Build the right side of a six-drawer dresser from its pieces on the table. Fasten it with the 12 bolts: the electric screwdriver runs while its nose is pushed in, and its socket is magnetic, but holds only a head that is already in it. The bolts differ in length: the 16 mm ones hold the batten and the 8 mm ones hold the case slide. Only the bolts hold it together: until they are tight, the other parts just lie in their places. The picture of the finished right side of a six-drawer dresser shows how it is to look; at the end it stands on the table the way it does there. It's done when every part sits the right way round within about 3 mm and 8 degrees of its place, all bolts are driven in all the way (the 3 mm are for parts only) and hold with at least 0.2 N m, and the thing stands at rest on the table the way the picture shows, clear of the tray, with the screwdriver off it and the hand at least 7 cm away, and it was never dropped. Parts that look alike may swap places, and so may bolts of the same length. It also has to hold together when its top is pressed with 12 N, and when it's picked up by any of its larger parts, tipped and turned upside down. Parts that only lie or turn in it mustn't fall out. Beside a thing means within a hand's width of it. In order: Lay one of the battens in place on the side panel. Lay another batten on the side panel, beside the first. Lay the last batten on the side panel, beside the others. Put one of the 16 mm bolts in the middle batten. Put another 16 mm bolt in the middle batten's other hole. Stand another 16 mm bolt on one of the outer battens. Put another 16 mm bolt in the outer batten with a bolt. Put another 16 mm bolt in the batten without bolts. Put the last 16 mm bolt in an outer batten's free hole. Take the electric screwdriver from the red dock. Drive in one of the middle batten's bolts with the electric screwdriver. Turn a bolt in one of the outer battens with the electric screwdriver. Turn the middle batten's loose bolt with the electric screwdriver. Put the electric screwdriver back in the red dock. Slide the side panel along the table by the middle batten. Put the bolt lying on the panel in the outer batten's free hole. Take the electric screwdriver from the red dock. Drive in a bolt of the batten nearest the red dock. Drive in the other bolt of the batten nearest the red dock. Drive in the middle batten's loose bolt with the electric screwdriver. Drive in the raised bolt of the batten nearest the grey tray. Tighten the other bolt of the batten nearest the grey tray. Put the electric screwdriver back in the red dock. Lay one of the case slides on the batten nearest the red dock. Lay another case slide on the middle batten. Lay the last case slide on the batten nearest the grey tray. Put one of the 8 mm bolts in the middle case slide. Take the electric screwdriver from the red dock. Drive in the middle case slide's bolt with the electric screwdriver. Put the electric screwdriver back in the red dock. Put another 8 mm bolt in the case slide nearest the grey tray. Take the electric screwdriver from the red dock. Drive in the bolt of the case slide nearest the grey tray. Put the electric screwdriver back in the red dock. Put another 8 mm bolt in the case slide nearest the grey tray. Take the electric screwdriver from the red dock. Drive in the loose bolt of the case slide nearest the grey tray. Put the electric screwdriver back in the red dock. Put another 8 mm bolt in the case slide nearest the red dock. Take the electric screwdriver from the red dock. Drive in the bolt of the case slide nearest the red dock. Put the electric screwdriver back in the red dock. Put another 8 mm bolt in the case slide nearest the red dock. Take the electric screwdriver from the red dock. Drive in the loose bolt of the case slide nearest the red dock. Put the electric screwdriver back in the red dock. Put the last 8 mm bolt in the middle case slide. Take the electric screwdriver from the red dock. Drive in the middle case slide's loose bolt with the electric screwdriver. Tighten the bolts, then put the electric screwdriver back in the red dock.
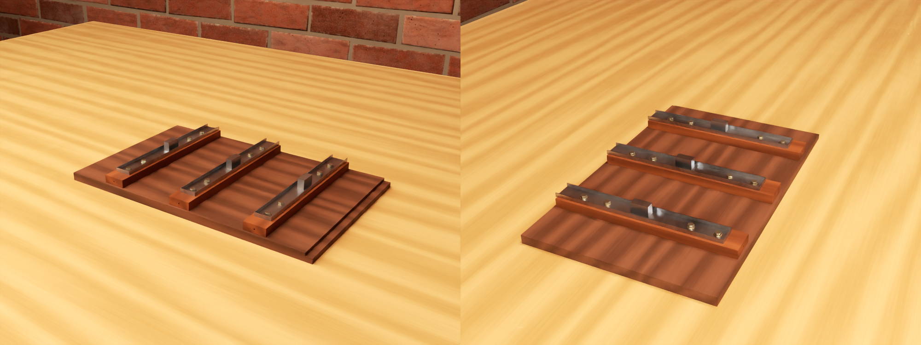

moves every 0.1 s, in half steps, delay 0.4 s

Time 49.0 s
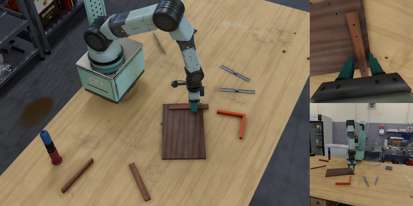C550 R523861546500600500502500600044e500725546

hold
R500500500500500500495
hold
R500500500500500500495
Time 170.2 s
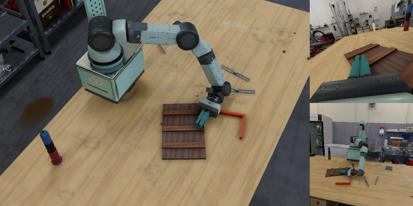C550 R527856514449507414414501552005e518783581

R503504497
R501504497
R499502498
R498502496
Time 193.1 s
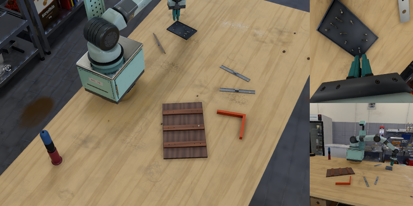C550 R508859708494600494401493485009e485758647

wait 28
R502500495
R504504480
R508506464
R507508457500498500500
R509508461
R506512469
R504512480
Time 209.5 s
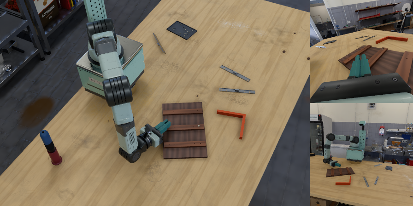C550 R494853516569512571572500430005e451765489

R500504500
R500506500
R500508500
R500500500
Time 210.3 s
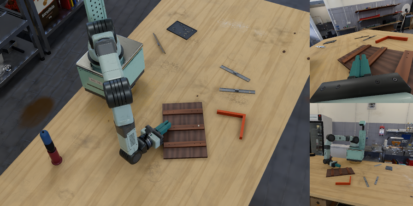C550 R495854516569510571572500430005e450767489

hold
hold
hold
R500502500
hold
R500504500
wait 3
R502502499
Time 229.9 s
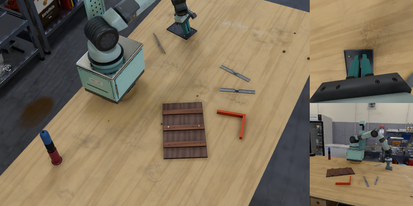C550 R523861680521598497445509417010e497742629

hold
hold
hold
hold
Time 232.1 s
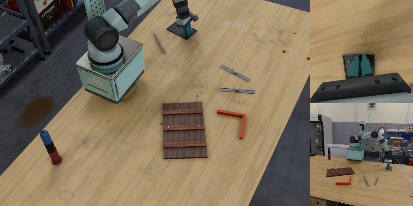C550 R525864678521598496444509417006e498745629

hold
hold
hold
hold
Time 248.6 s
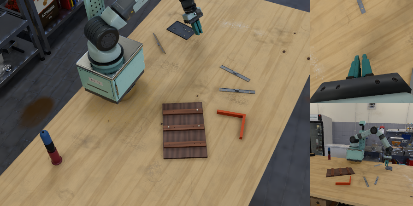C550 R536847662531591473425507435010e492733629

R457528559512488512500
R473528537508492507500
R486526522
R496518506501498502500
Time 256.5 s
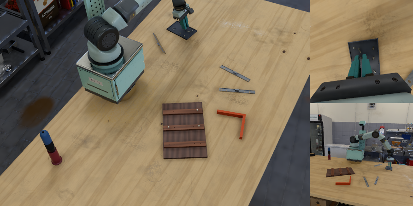C550 R520859689520598495438509422010e492744635

R498516505498502501500
R500512500
hold
hold
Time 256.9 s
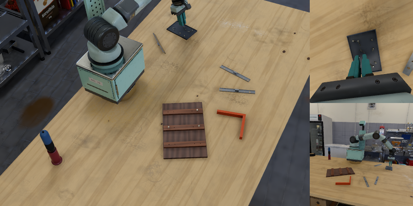C550 R516857694515598488431501428010e490749639

hold
hold
hold
hold
hold
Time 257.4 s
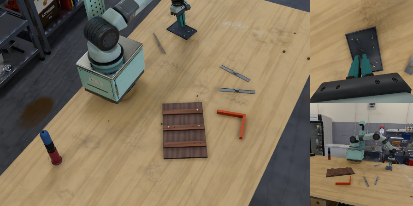C550 R516859695514598487430501428010e490751641

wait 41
R500500500500500500496
R502498499503510501500
R508496498504524505500
R515496495510540508500
R519498494513552509497
R521502493515556509500
R520504495514552507500
R517506494513546505500
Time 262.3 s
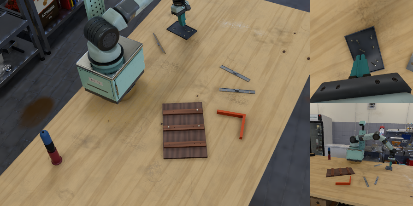C550 R517858694511599488423501437002e491751640

R512510497511538504500e518506481
R510516498508524503500
R504520498503510501500
R502516499
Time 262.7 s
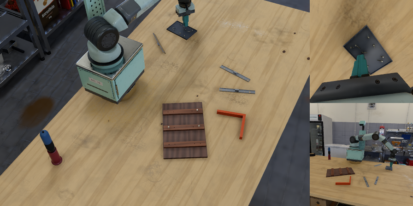C550 R521859693502600496405501470000e495751635

R500508500500500500500
hold
hold
hold
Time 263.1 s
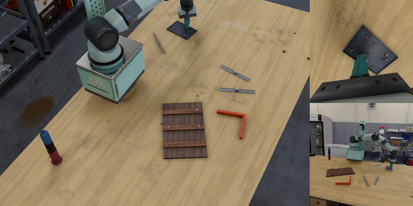C550 R523862693500600500401500485000e498753633

hold
R500502500
R500506500
R500508500
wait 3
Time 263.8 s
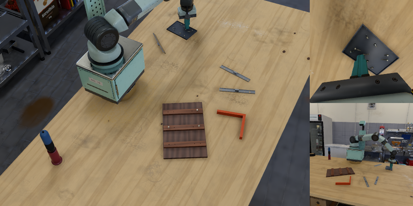C550 R523863693500600500401500485000e498754633

hold
hold
hold
hold
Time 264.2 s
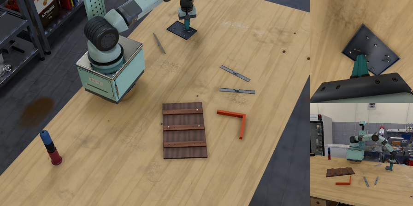C550 R523864693500600500401500485000e498755633

R500502500
hold
R501504497
R503502492
R503504488
R503502488
R501502488
R501502488
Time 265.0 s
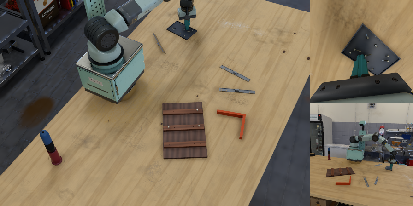C550 R523864693500600500401500485000e498755633

R501502488
R501502488
R501502488
R501504488
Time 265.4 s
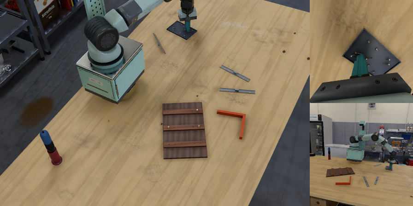C550 R523865690500600500401500485000e499754632

R503504488
R504504485
R502504486
hold
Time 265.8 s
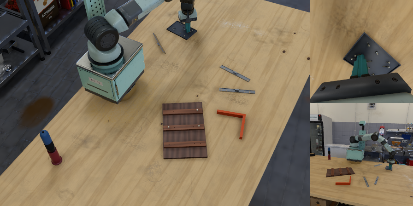C550 R524865688500600500401500485000e499753630

hold
hold
hold
Re489494514
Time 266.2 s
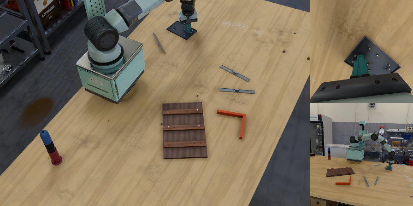C550 R524865686500600501401500485000e500752629

hold
R499500498
R499484498
R499470503500506500514
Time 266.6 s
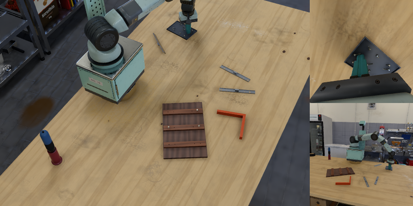C550 R524865685500600500401500485000e500752629

R500466513500522500510
R497478521500540500500
R497482532500558500500
R497484537500568500500
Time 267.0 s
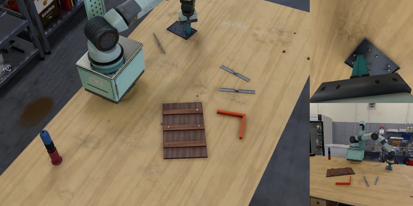C550 R524864685500600500401500485000e499750630

R495486537500570500500
R495488533500562500500
R495490528500552500500
R497492521500542500500
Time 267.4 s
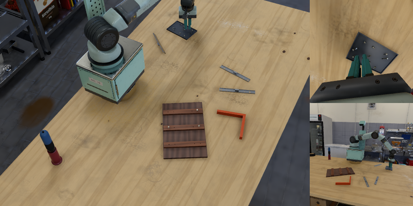C550 R524859689500600500401500510010e496747633

R499494516500532500500
R499496512500520500500
R498498505500510500500
hold
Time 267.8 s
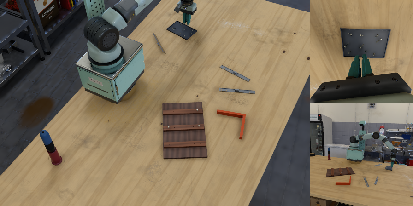C550 R523856696500600500415500553010e491749639

hold
hold
hold
hold
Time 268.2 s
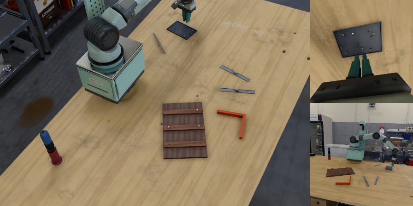C550 R523855699500600500425500566010e489749641

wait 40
R500500500500494500500
R498498496500476500500
R495498494500456500500
R492496493500438500500
R490498492500424500500
R489498490500418500500
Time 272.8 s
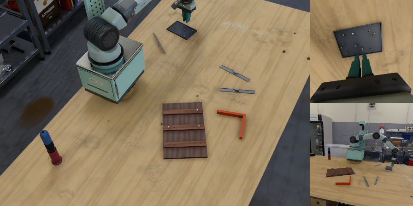C550 R523855698500600500423500564010e489749641

R486500489500416500500
R488500488500416500500
R488502488500418500500
R489502490500418500500
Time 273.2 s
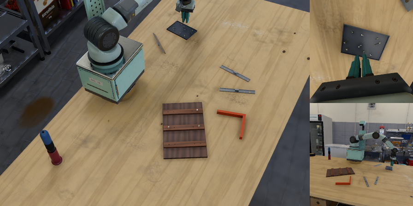C550 R521855697500600500403500523010e491748638

R487502491500416500500
R488502488500418500500
R488504488500418500500
R488504488500418500500
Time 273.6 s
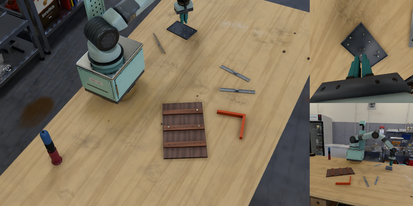C550 R518855694500600500407501464010e494746634

R487504491500420500500
R491504491500426500500
R490506492498432501500
R492508493500442500500
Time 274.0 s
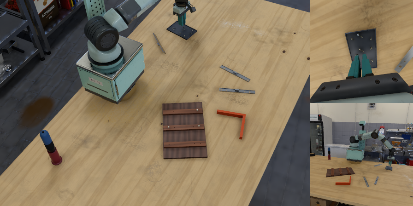C550 R515855692500600501443501418010e497746630

R493510494501456502500
R498518495500474500500
R497520497500488500500
hold
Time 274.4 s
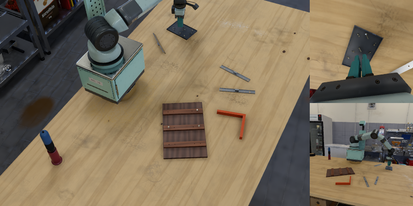C550 R513856690500600500491500400010e500747627

hold
hold
hold
hold
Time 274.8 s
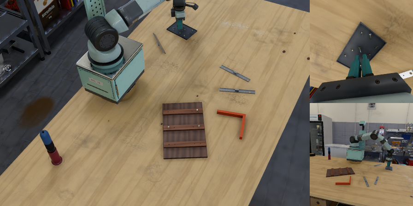C550 R512860689500600500508500400010e501750626

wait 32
R507502501
R525504502
R538508502500498500500
R546510503
R539510504500498500500
R530510504500498500500
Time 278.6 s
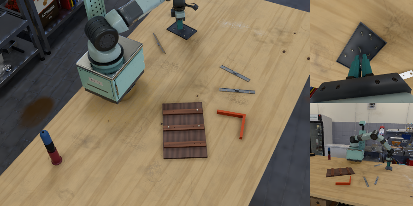C550 R513860689500600501508501400010e501750626

R519512502
R510516502
R503514501
R500508500
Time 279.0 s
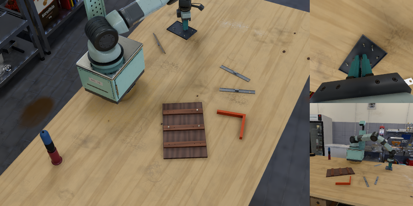C550 R521861690500600501509501400010e503755626

hold
hold
hold
hold
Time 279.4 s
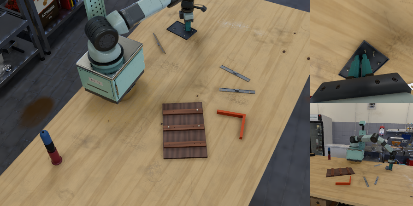C550 R523864690500600500510500400010e503759626

hold
R501502502
R499502503
R498502501
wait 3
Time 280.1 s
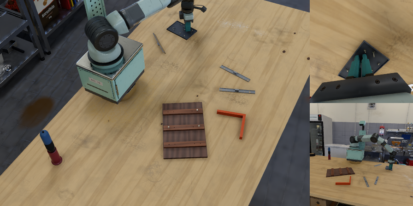C550 R524865690500600500510500400010e503759626

hold
R500500500500500500503
hold
R500500500500500500496
R500500500500500500495
hold
R500500500500500500496
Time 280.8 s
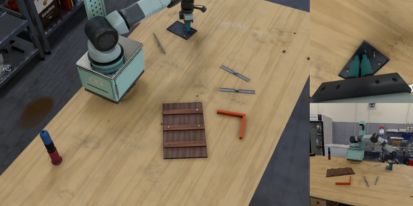C550 R523865690500600500510500400010e503759627

R500500500500500500497
hold
hold
hold
